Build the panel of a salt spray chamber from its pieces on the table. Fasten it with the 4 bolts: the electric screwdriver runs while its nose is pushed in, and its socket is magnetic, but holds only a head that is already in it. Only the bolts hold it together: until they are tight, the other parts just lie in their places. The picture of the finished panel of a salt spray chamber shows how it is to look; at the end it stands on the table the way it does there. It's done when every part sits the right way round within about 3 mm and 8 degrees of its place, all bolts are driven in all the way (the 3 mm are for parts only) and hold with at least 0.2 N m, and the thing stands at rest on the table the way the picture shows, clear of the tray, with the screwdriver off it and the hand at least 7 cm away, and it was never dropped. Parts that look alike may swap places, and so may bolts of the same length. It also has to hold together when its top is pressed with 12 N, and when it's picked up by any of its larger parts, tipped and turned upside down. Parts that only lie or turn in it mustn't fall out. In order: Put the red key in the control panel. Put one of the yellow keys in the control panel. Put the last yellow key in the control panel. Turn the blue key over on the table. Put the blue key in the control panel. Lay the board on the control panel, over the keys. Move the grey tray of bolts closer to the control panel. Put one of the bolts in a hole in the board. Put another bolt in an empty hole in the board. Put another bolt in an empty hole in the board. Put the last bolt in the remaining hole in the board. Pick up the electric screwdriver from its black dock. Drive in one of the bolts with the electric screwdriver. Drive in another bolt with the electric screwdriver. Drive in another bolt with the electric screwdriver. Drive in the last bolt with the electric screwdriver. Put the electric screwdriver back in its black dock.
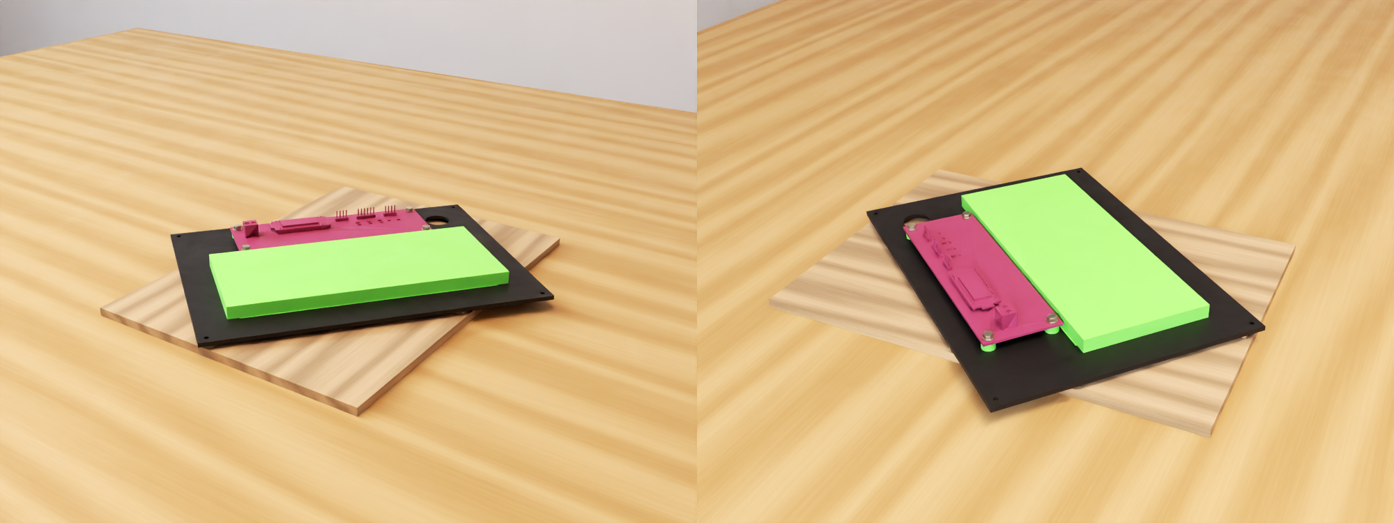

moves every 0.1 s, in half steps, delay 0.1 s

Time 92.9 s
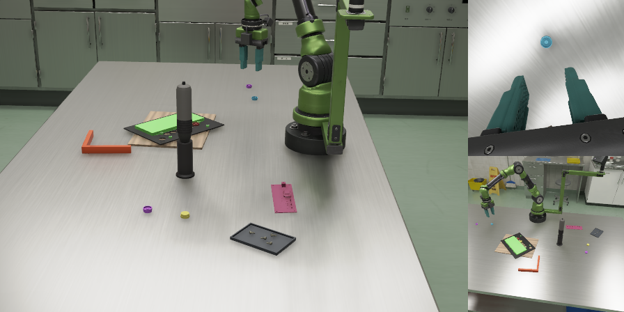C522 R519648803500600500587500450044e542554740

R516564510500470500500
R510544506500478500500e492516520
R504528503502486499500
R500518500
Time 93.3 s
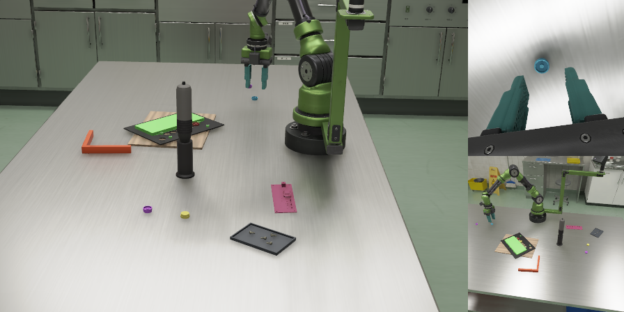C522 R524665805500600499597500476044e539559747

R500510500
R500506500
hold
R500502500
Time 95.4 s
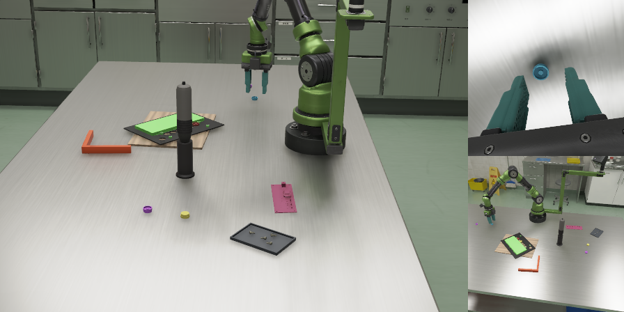C522 R524668805500600500598500478044e538560748

R489528501
R494520501
R497510499501498502497
hold
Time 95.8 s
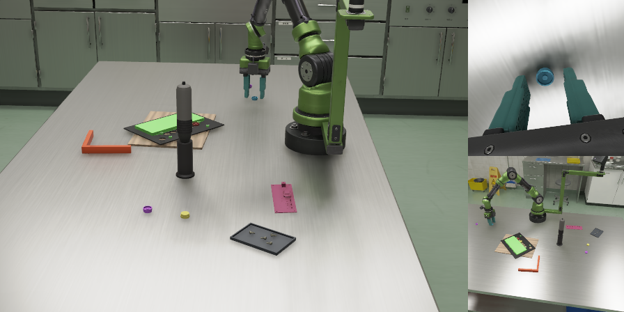C522 R522673805500600500598500478041e537563750

R502500499500500500497
hold
R500500500500500500497
hold
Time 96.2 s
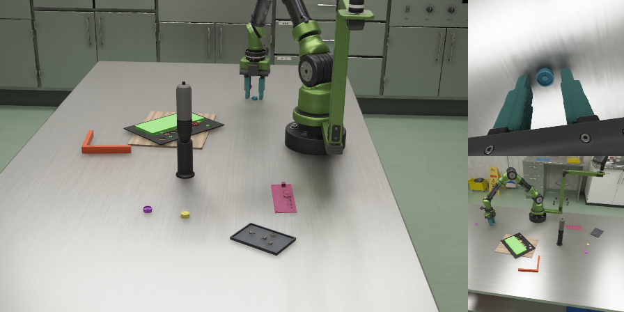C522 R522673805500600500598500479035e537563750

R501500502500500500497
hold
R500500500500500500497
hold
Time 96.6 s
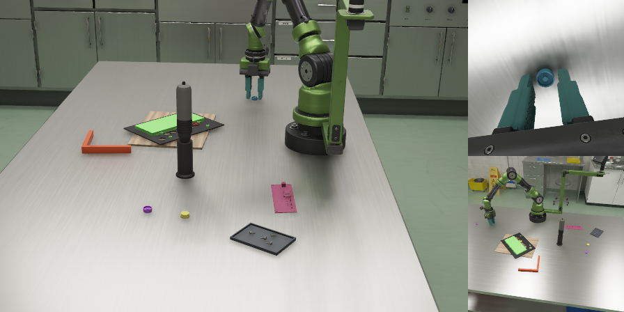C522 R522673805500600500598500479029e537563750

R500500500500500500497
hold
R500500500500500500497
hold
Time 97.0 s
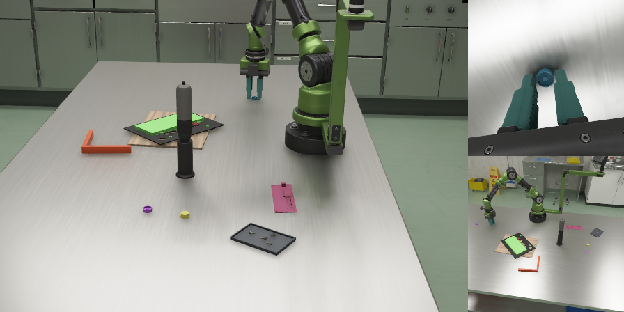C522 R522673805500600500598500479023e537563750

R500500500500500500497
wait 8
Re537498515
hold
hold
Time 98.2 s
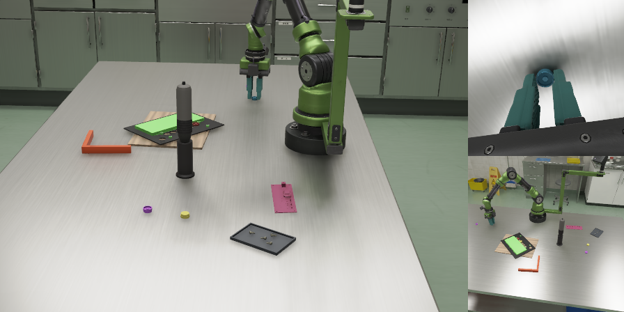C522 R522673805500600500598500479020e540562752

hold
R499498498
R498482496500498500500
R496462493500496500500e496482475
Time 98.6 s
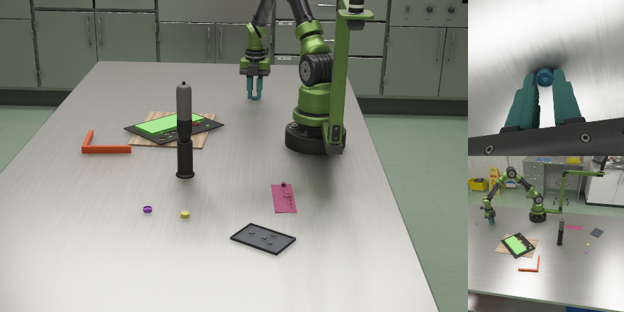C522 R522673805500600500598500479020e542562752

R482452473498486501500
R467454450498476501500
R454464429500472500500
R446476418500472500500
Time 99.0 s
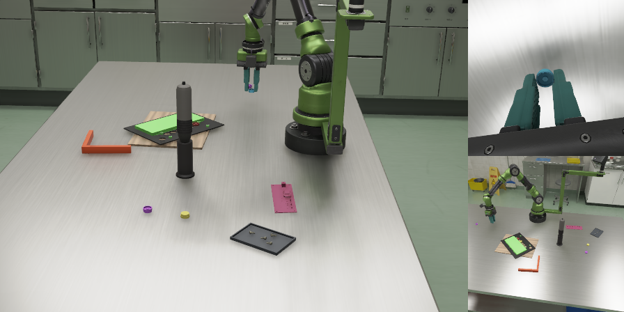C522 R519664800499600500599501489020e542557745

R444488414500470500500
R443496412500470500500
R443500412500470500500
R445500411499466498500
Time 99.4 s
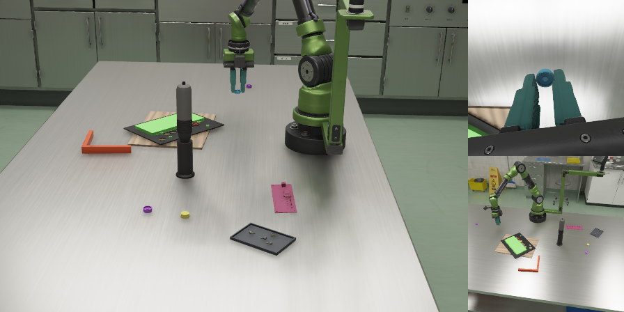C522 R506661782499600500599501511020e541552734

R445500411499464498500
R444502410498466501500
R442500411498468501500
R444500410498470501500
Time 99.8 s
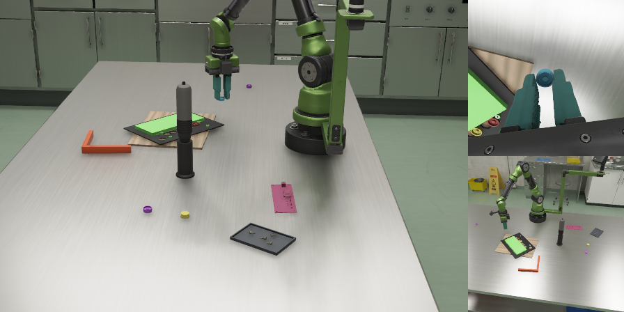C522 R494661762500600500593500536020e539550728

R445502411500472500500
R443504412500476500500
R447508419498478501500
R455514431498478501500
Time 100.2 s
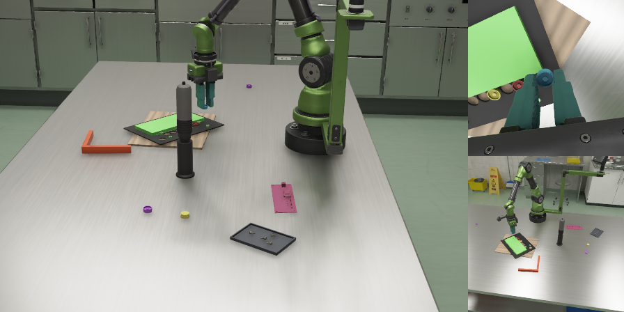C522 R481661743500600500584500555020e534550723

R469518449500480500500
R478518466500484500500
R489516483500490500500
R496514493
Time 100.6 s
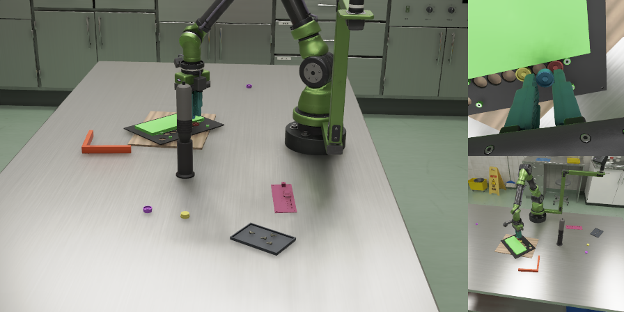C522 R474665732500600500575500566020e528553722

R500510500498498501500
R501506502
R500504500
hold
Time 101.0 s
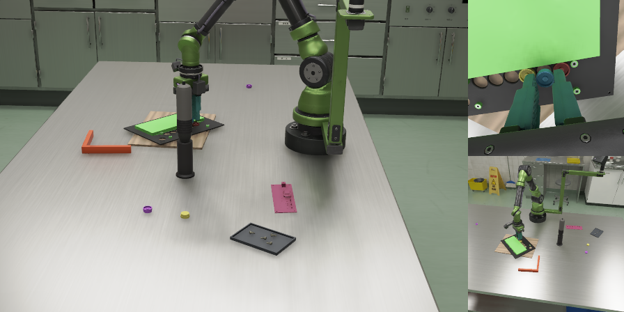C522 R473667731500600499573501568020e527554723

hold
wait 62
R500506500
R499514498
R499514498
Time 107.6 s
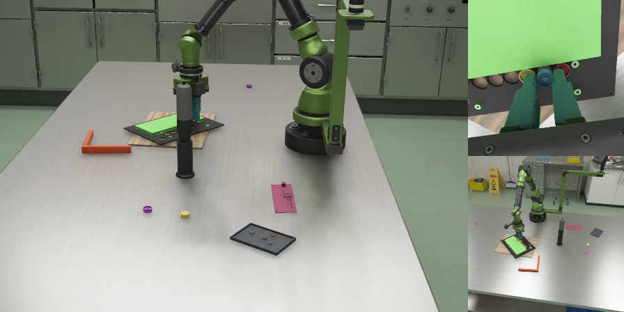C522 R473667731500600499573501568020e526554723

R499510498
hold
hold
hold
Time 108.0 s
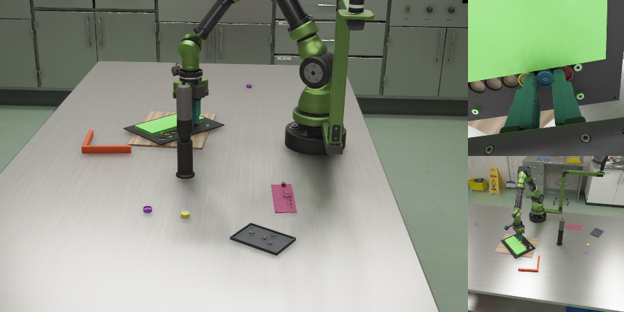C522 R473670731500600499573501568020e525555723

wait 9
R500502500
R500504500
R500506500
hold
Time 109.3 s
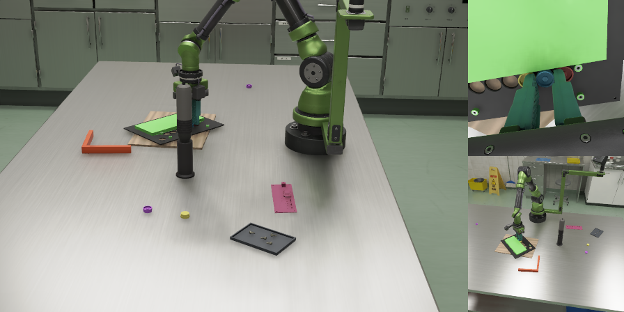C522 R473670731500600499573501568020e525555723

R500502500500500500507
hold
hold
hold
hold
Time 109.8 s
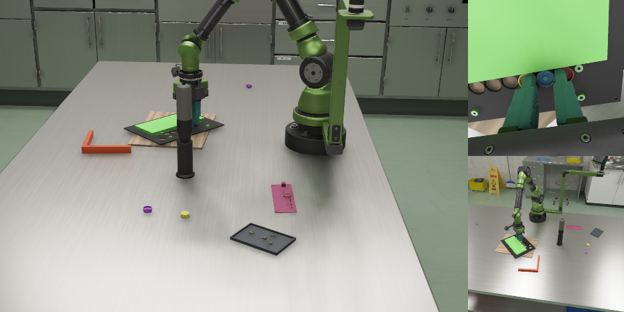C522 R473671730500600499573501568027e524555723

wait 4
Re503502514
hold
hold
hold
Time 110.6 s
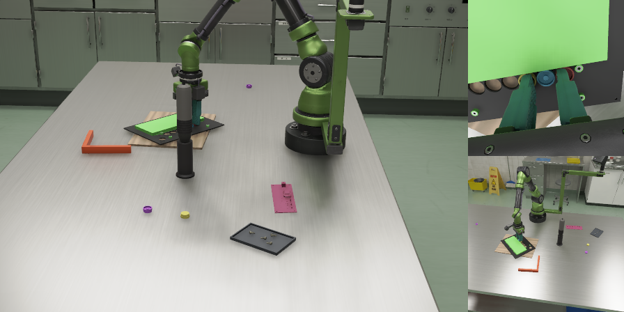C522 R473671730500600499573501568026e525555725

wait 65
R501500502
R502484504500502500500
R505462509500506500517
R511450530500516500500
R524452560500526500500
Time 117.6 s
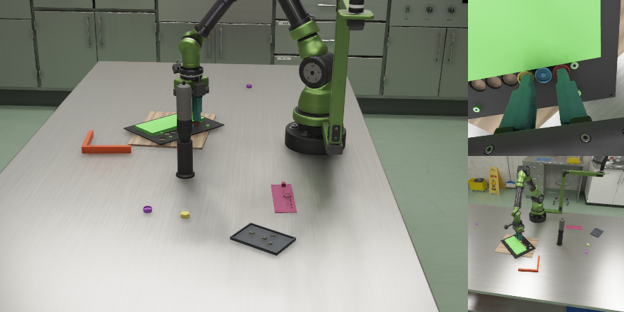C522 R474667731500600499575501566027e528554724

R534466584500530500500
R538480595500530500500
R539490601500532500500
R540498603502534499500
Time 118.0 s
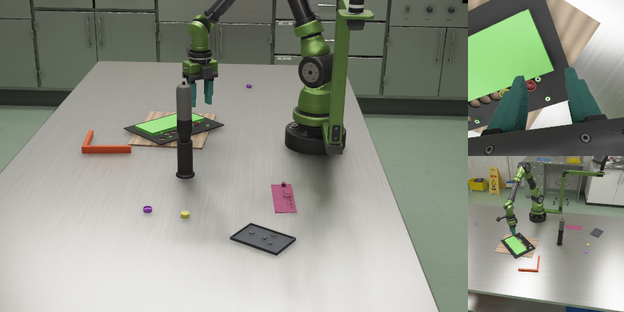C522 R481659747500600499587501550044e535551726

R542502602502536499500
R541502600500538500500
R541502600500540500500
R541504600502542499500
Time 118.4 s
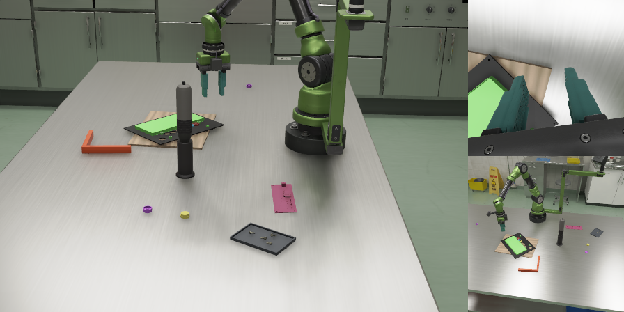C522 R490659770499600499597501525044e537552733

R539502601502544499500
R540502603500544500500
R540502603500542500500
R540502603502542499500e485532541
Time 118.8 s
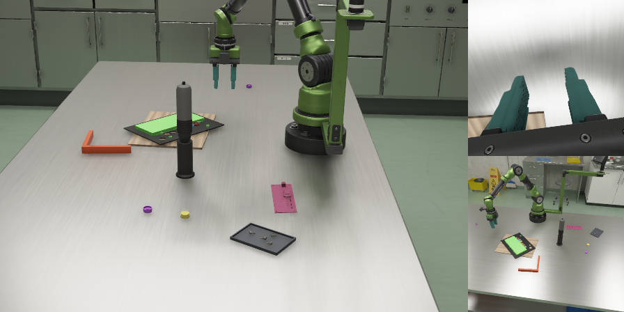C522 R499660792500600499600500493044e537557742

R537502602502540499500
R536502601500536500500e483542545
R542504602500532500500e482548548
R540506603503526501500e481556550
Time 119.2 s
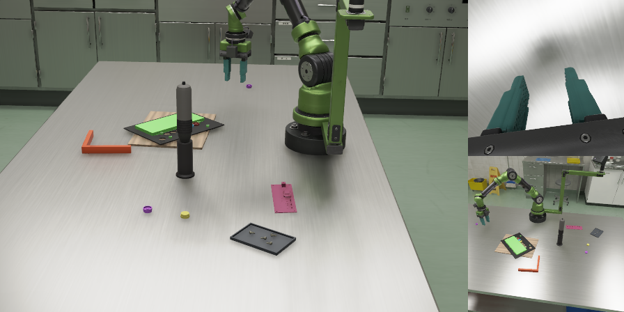C522 R506660811500600499594500467044e535565752

R539512597503526501500
R534518588502526499500e491568552
R528522567500524500500
R515524542500518500500e494546528
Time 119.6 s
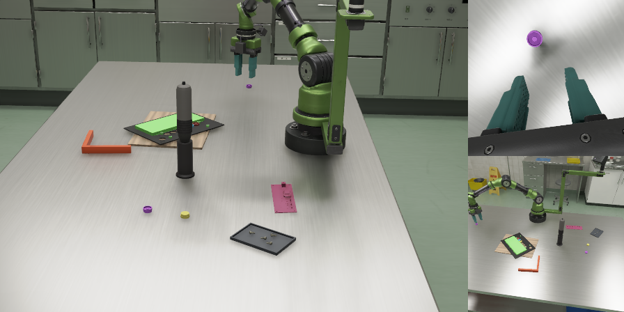C522 R516662834500600500584500445044e532578763

R510522524502512499500
R503518510503506501500e488516504
R502510504
R498508501500500500500
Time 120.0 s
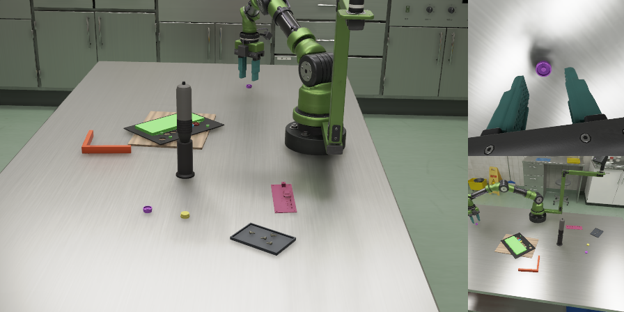C522 R519667841500600500578500437044e531586767

hold
hold
hold
hold
hold
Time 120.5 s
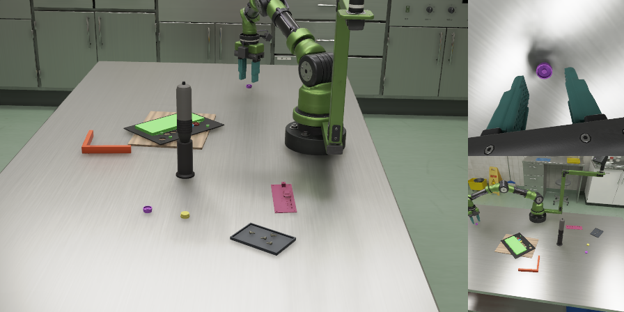C522 R519668841500600500578500437044e530586768

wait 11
R500508500500500500497
R498524501
R498528501
R498520501
R500512500500500500497
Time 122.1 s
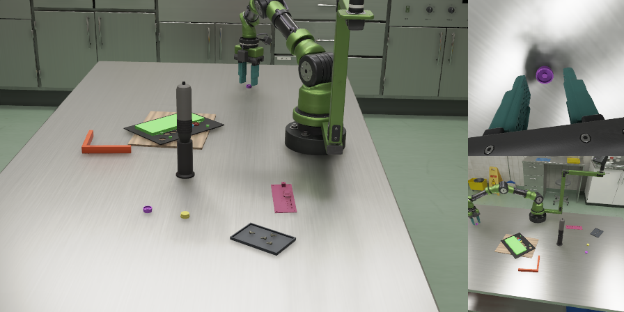C522 R518672841500600500578500437041e530588768

hold
R500500500500500500497
hold
R500500500500500500497
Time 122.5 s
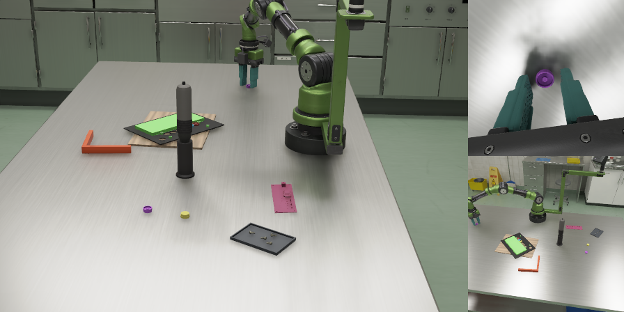C522 R518673841500600500578500437035e530589769

hold
R500500500500500500497
hold
R500500500500500500497
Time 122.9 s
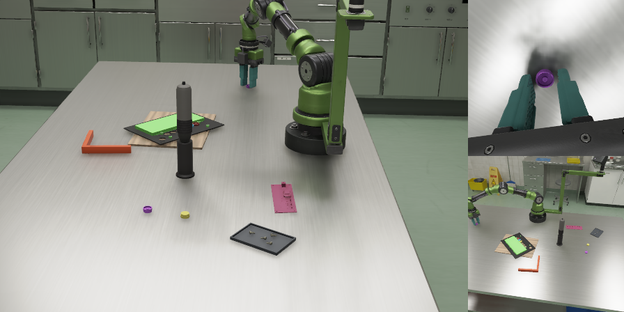C522 R518673841500600500578500437029e530589769

hold
R500500500500500500497
hold
R500500500500500500497
